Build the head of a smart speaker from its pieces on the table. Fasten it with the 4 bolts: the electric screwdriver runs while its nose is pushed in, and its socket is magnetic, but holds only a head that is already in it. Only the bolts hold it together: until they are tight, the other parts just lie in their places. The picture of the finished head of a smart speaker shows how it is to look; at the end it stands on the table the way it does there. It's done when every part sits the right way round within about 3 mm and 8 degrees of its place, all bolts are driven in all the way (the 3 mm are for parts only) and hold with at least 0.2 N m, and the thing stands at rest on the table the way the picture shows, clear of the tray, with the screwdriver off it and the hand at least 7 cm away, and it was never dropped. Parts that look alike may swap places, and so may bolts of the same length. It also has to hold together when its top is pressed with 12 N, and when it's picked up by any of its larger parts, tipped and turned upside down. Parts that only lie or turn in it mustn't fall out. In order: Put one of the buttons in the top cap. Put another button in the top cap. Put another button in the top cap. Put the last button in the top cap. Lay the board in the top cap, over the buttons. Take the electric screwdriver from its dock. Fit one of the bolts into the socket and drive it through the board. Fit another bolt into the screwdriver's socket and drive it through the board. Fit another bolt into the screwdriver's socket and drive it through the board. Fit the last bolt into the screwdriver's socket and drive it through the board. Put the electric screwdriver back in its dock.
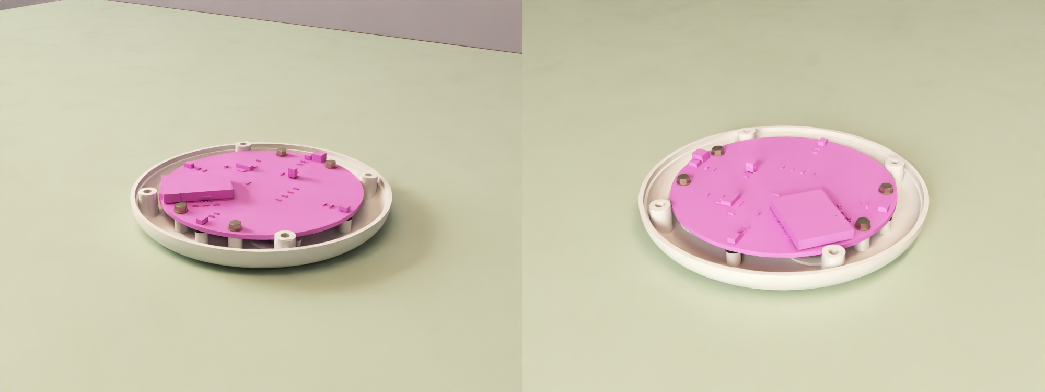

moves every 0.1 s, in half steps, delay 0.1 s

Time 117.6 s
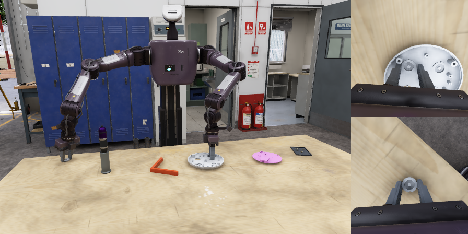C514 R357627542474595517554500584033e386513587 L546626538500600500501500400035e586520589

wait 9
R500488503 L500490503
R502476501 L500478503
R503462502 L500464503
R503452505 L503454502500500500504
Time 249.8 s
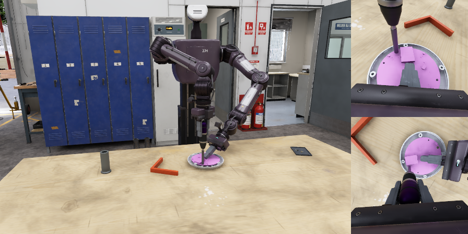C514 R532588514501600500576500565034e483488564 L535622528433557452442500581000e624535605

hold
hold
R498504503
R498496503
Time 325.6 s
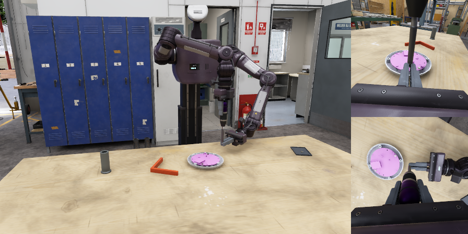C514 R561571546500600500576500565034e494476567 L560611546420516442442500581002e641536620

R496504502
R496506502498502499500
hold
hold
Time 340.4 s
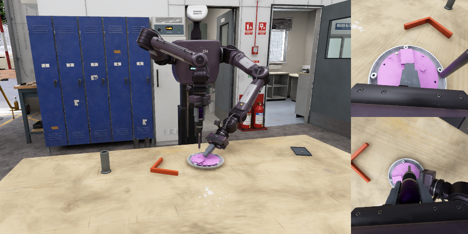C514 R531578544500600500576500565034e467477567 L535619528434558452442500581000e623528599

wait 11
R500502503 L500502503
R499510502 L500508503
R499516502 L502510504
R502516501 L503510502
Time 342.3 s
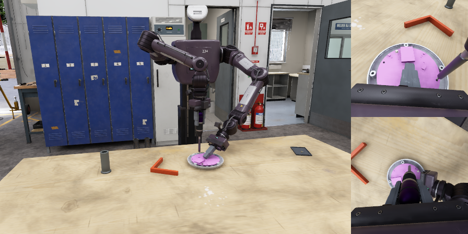C514 R531583544500600500576500565034e468480566 L535622528433557452442500581000e622529600

R500502500
R500504500
hold
R500500503
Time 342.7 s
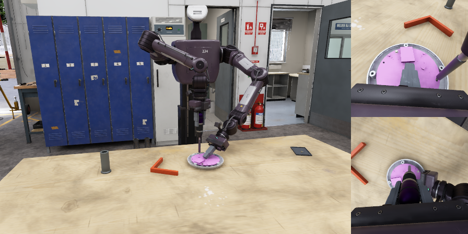C514 R531584544500600500576500565034e469480566 L535622528433557452442500581000e622530600

hold
hold
R499500502
hold
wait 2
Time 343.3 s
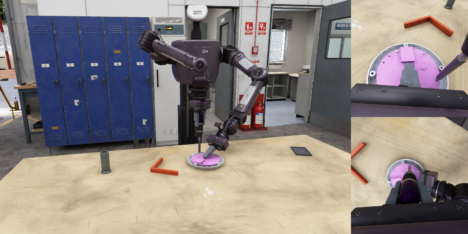C514 R531584544500600500576500565034e469480566 L535622528433557452442500581000e622530600

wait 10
R500500503
R502498504
hold
R503500502
hold
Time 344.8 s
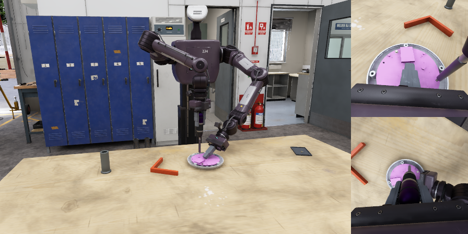C514 R531584544500600500576500565034e469480566 L535622528433556452442500581000e622530600

hold
R499496502
R497496500
hold
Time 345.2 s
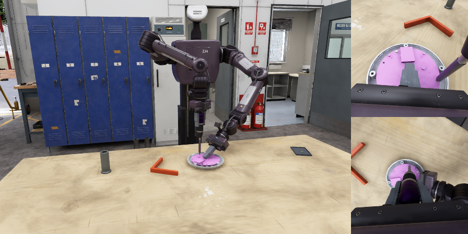C514 R531585544500600500576500565034e469480566 L535622528433557452442500581000e622530600

hold
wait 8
R499498502
R499502502
R499506502
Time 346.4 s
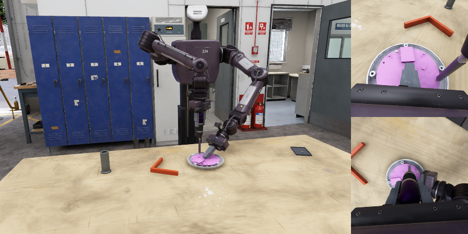C514 R531585544501600500576500565034e469481566 L535622528433557452442500581000e622530600

R500508503
R500506503
R499504502
hold
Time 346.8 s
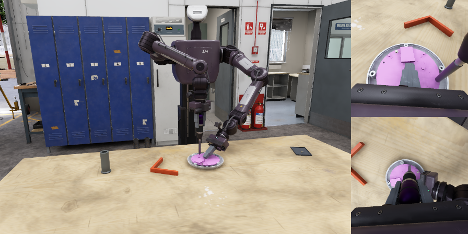C514 R531586544500600500576500565034e469481566 L535622528433557452442500581000e622530600

R499506502
hold
hold
hold
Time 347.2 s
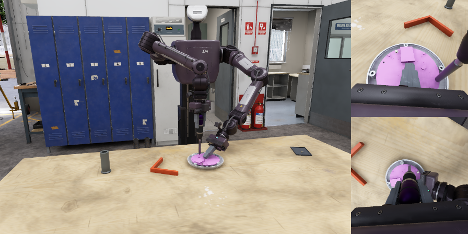C514 R531586544500600500576500565034e469482566 L535622528433557452442500581000e622530600

hold
hold
R499504502
R499506502
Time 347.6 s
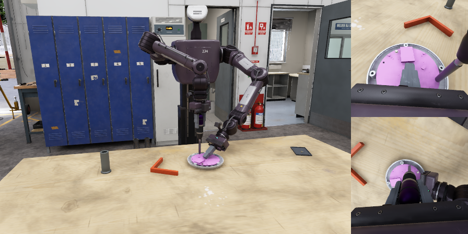C514 R531587544500600500576500565034e469482566 L535622528433557452442500581000e622530600

hold
hold
hold
R497506500
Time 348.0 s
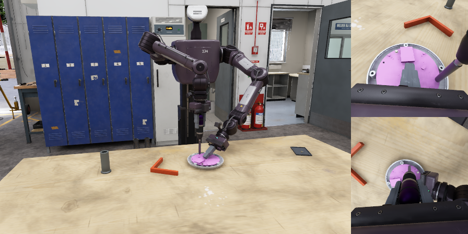C514 R531587544500600500576500565034e469482566 L535622528433557452442500581000e622530600

hold
R499506502
R499506502
hold
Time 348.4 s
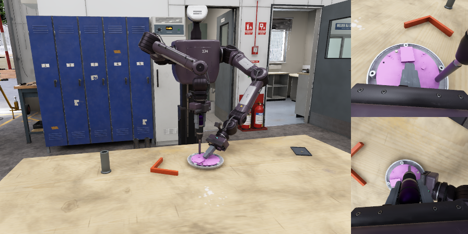C514 R531587544500600500576500565034e469482566 L535622528433557452442500581000e622530600

R496506502
hold
R497508500
hold
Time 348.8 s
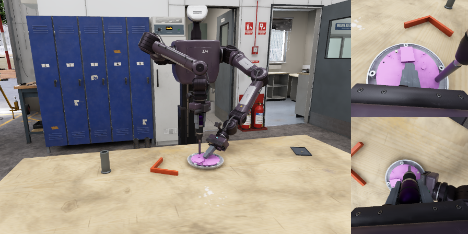C514 R531587544501600500576500565034e469482566 L535622528433557452442500581000e622530600

hold
R499508502
hold
hold
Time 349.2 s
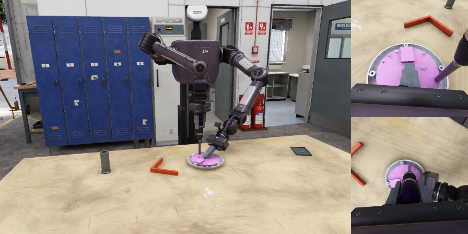C514 R531588544500600500576500565034e469482566 L535622528433557452442500581000e622530600

hold
R497508500
hold
R499508502
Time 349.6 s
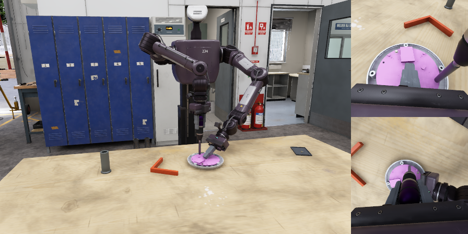C514 R531588544500600500576500565034e470483566 L535622528433557452442500581000e622530600

hold
R499508502
hold
hold
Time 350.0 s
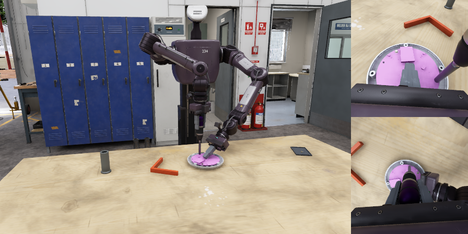C514 R531588544500600500576500566034e470483566 L535622528433557452442500581000e622530600

hold
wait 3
R499506502
R497498500
R497490500
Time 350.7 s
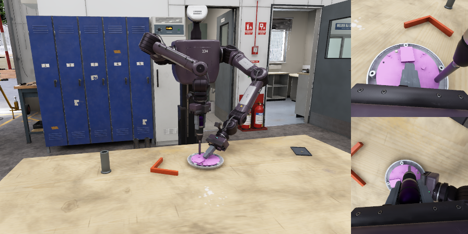C514 R531588544500600500576500565034e470483566 L535622528433557452442500581000e622530600

R499482502
R499472502 L503508505
R500456503e498474506 L504498508
R501456506 L509484512
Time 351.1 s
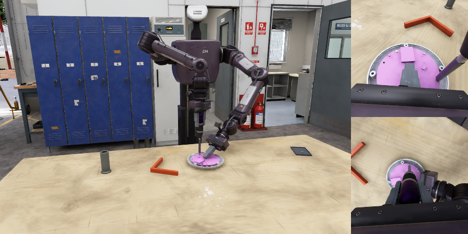C514 R531584544500600500576500565034e468481566 L535622528433557452442500581000e622530600

R502468504 L523466516
R500484503 L547458521501500496500
R500492503 L574472525504502488500
R500494503 L597490525509504482500
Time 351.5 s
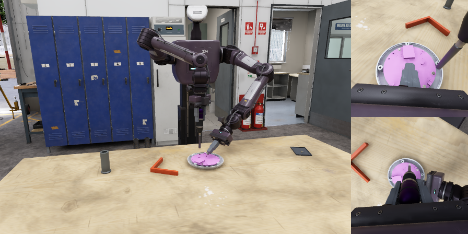C514 R531578544500600500576500565034e467477567 L543615532435560453442501581000e630524601

R500494503 L608498521510504480500
R499494502 L612500519510504480500e546464526
R499494502 L614502521512504479500
R498494503 L611500521512504479514
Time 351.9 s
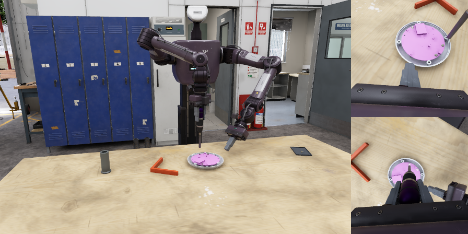C514 R531578544500600500576500565034e467477567 L567615536444572459444503583000e641514606

R498494503 L609500520512504479506e531476529
L610502522512504479500
R499496502 L611500521512504479500
L612496517512506479493e518484519
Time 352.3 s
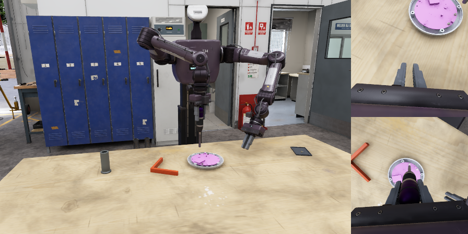C514 R531577544500600500576500565034e467476567 L591615541455583467447505585014e649507613

L612496519512506479500
L612498522512504479500e512490517
L612496519512504479500
R498498503 L611498521513504480500e502492501
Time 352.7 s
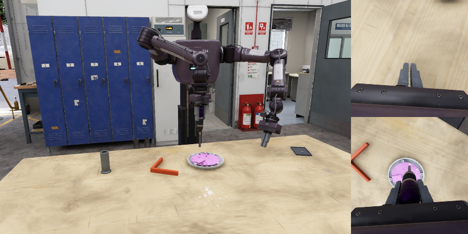C514 R531577544500600500576500565034e467476567 L616615545468592476451505587004e654503619

L611498521513506480500e502502501
L611496524513506480500
L610496522513504480500
L609498520512504479504
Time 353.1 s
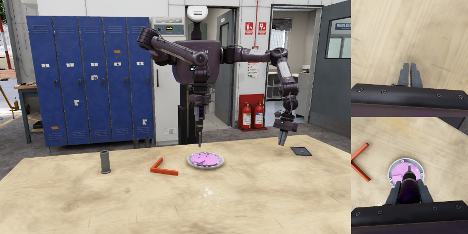C514 R531577544500600500576500565034e467477568 L641614549481597487455504589004e655502621

L605498522513506480500e486508479
Re504496498 L602498522513506480500
L592510522512504481500e478518473
Re506498499 L575520518508504486500
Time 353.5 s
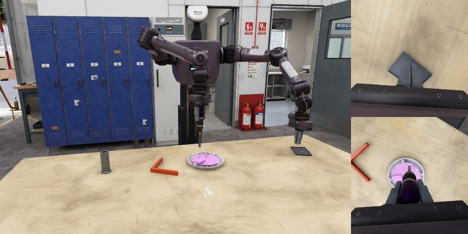C514 R531577544500600500576500565034e467477568 L667615554497600497459501591006e652502616

L542528515506502492500
L513520503
hold
L498500503
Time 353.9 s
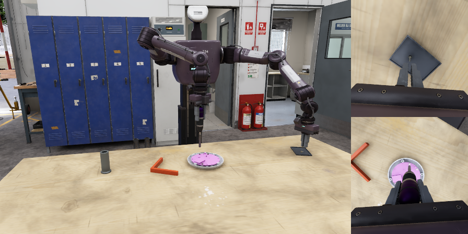C514 R531577544500600500576500565034e467476568 L673620555500600500460499592006e650506614

hold
hold
hold
hold
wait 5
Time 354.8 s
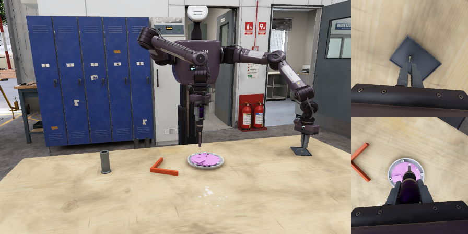C514 R531577544500600500576500565034e467476568 L673620555500600500460500592006e650506614

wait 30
L496502502
L496512502
L498520503500498500500
L498520503
L496514502
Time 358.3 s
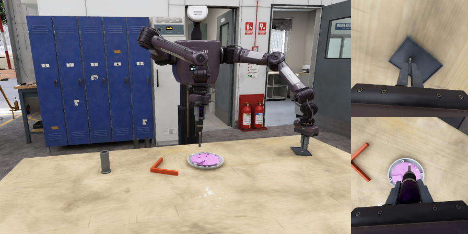C514 R531577544500600500576500565034e467476568 L673623555500600500460500592006e649508613

L496512502
L496510502
L498508503
L499504504
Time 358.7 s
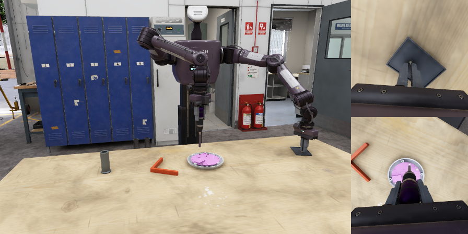C514 R531577544500600500576500565034e467476568 L673627555500600500459500591006e647511611

hold
L496500505498500499494
hold
hold
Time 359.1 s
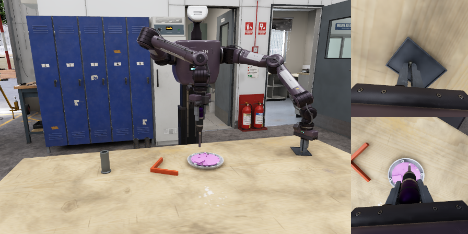C514 R531577544500600500576500565034e467476568 L673628555500600499459501591006e647511612

hold
hold
L499500502
hold
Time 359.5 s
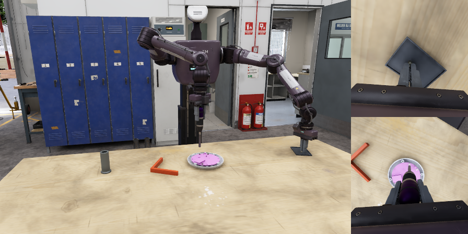C514 R531577544500600500576500565034e467476568 L673628555500600500459500591003e647511612

hold
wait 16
R499494502 L499496502
R499482502 L499486502
R505468504 L493468502499500502500
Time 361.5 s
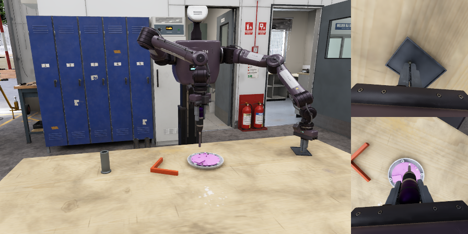C514 R531576544500600500576500565034e467476568 L673627555500600500459500591002e647511612

R521454506 L476446504495498506500
R544450509 L453440501492498514500
R574462510e568486495 L420460501485496526500
R592480509498500499500 L394484498478494534500
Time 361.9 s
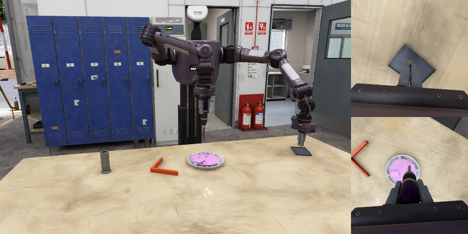C514 R539567545500600500576500565034e470473568 L665617555493600495458502591002e653504618

R593488507 L386496497476494537500
R575488505 L381496496475494539500
R539492505 L380490497475494539500
R512496504 L380486500475494539500
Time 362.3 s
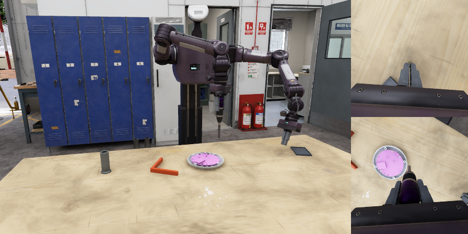C514 R558565546500600500576500565034e488473568 L641616554467591476453506588002e660504630

R500496503 L380486500475494539500
R503496502 L383488500476494540500
R506496502 L386490499476496540500
R506498502e515496504 L386492499476496540500
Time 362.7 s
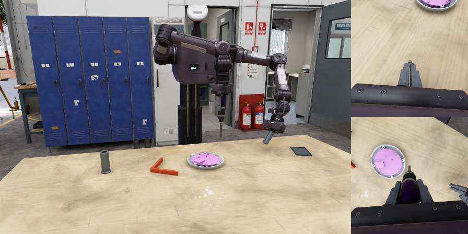C514 R559565546501600499576500565034e490473568 L616613553444573460447507585002e662510638

R503496502 L385492501478496541500
R502496504 L386490502478496541500
R500496503 L384490503478496541500
R500496503 L386490502478496538500
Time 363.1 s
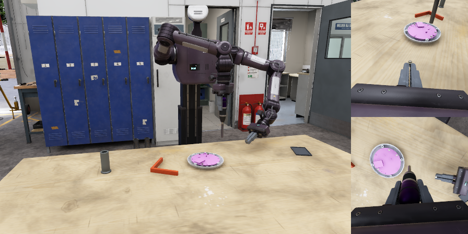C514 R560565546501600499576500565034e491472568 L592611553428546448443504582002e660520639

L392492499480498535500
L401494491484498530500
L412500479490498520500
L429504474494500511500
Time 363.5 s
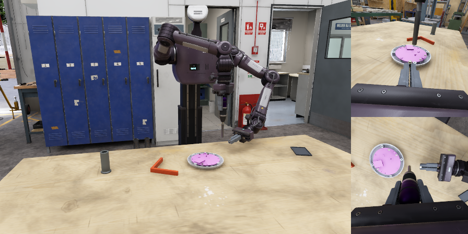C514 R561565546501600499576500565034e492472568 L569610551420519443442500581002e651535636

L452502477
L474502485
hold
R499496504
